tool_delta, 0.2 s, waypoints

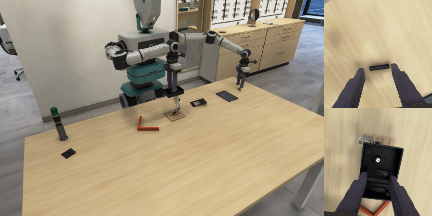R 45 574 1153, -2 100 -4, 49 -3 -87, 44. L 610 745 1521, 0 100 0, 13 0 -99, 53. Base. Camera 784, -2 53 85, 100 3 0

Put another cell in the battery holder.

R501500501502500500498 L500500500 B500500500
